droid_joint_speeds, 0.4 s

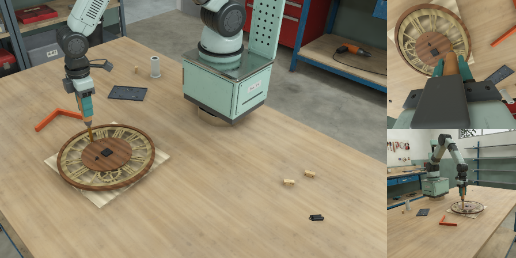R joints 15 42 0 101 -1 37 -4, 481 -158 167, 1 -1 -100, -18 -98 0, 34. Camera 889 698 791, -57 -54 -62, -70 71 2

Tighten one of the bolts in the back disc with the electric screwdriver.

[0.00, 0.01, 0.00, 0.00, 0.00, -0.01, 0.00, 1.00]
